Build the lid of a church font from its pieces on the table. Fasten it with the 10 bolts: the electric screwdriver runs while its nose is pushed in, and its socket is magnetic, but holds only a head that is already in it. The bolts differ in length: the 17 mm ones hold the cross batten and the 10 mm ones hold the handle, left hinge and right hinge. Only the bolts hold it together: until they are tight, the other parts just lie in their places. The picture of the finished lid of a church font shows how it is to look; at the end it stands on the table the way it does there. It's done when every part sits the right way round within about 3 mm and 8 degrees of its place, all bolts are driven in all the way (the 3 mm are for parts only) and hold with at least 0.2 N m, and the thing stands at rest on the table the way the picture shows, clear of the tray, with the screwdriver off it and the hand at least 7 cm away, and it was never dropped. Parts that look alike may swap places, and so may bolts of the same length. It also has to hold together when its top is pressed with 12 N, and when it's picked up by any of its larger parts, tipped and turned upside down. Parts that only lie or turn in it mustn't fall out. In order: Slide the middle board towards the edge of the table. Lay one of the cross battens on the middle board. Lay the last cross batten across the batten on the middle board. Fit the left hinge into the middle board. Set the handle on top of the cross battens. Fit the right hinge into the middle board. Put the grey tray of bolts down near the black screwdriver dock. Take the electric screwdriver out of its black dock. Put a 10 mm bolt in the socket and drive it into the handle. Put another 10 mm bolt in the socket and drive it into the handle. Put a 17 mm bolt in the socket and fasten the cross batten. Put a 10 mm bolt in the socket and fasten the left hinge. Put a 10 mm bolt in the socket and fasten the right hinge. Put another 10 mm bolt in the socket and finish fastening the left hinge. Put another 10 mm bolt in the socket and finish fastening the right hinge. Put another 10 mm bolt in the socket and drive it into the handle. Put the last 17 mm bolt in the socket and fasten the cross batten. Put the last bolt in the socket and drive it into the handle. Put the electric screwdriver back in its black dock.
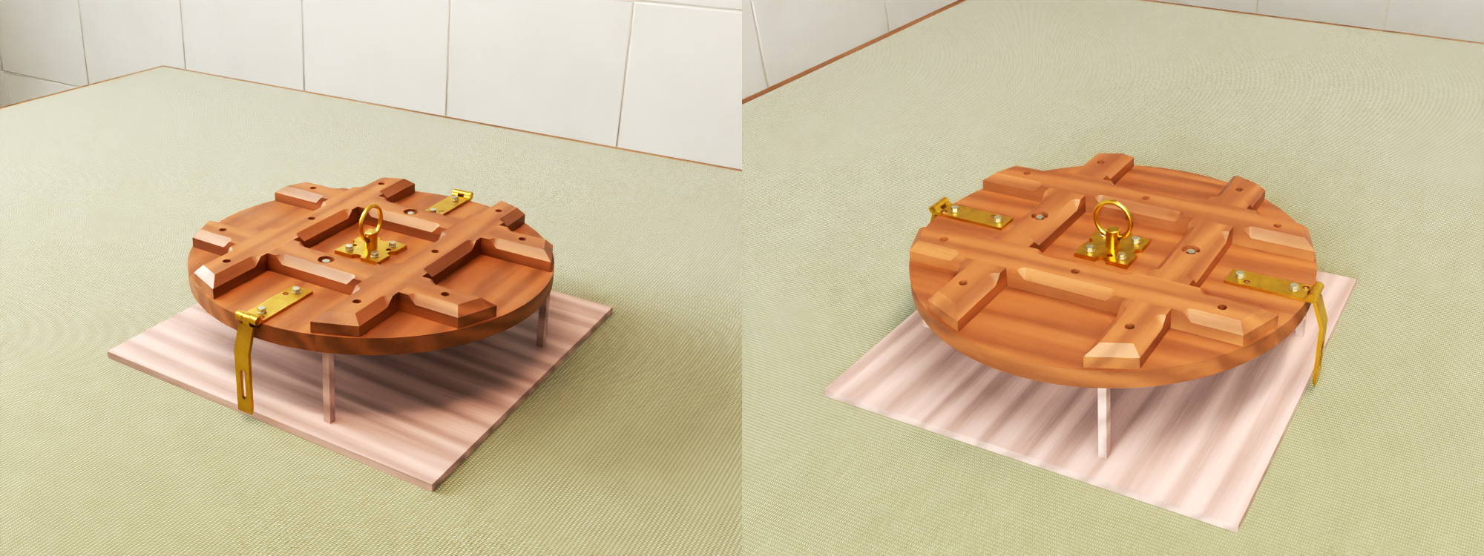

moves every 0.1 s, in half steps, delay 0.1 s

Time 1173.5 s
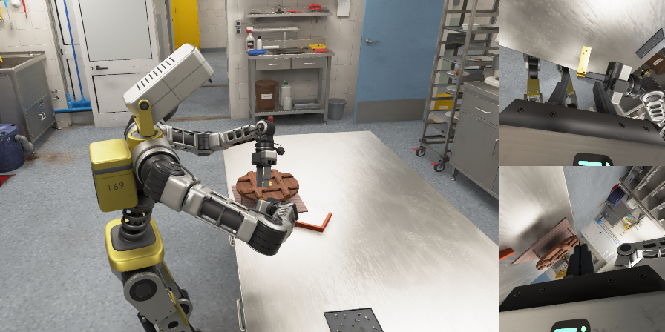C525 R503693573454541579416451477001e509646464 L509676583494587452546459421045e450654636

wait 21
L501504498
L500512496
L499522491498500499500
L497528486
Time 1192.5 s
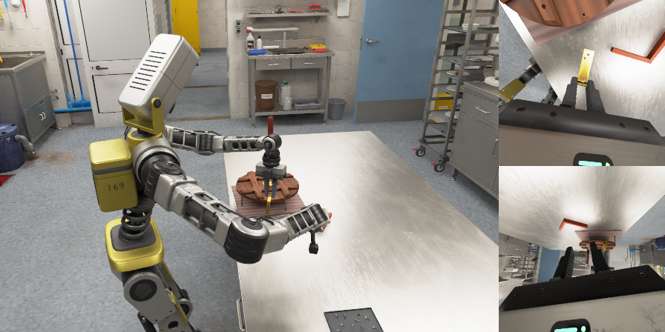C525 R547685532507563577405528486030e497632438 L518697604498600493594500465017e453653635

R572494440485504456500 L518522557532452498500
R549496458491502469500 L518522557532452495500
R527498476495502484500 L516524552529456495500
R511498491498502494500 L512528547523464497500
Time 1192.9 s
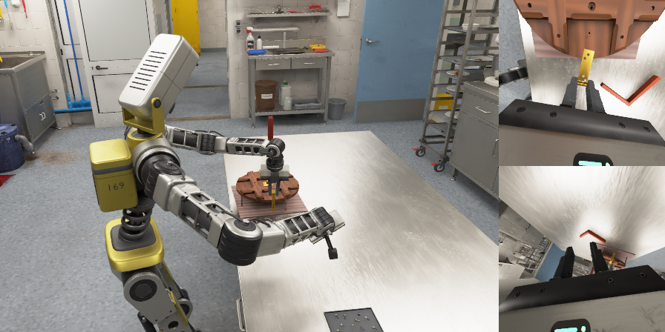C525 R560683520528565571417553485030e493630434 L522702617498598518600501505017e455652632

L507532538517474499500
L501536527
L498532520503496500500
L497522512
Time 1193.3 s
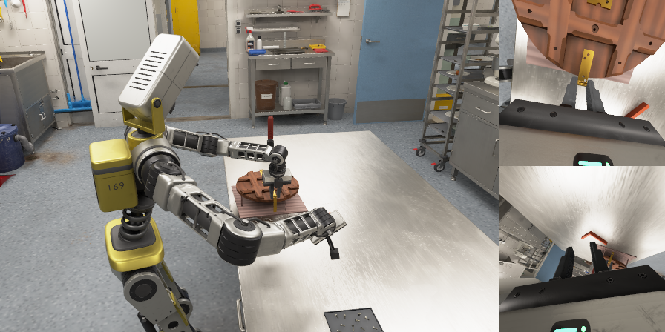C525 R561683520529565571417554485030e493630434 L523709623496597525599500517017e456653630

L498512507
hold
hold
hold
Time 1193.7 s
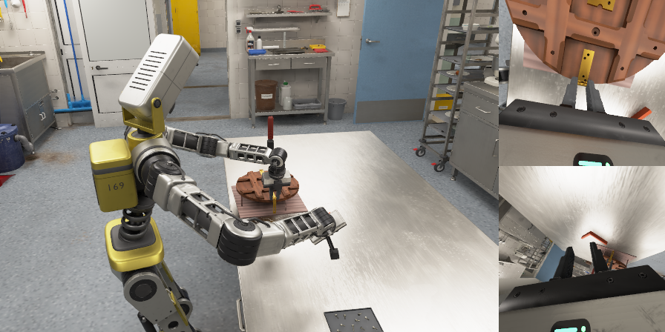C525 R561683520529565571417554485030e493630434 L522711625496597525599500517017e455654630

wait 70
L502500499
L503502497
hold
L502504499
L500506500501500502500
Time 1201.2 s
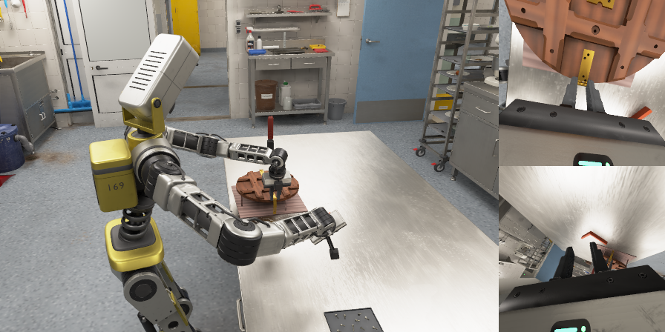C525 R561683520529565571417554485030e493630434 L523712624496597525599500517017e456654630

L500508500
L500506500
hold
hold
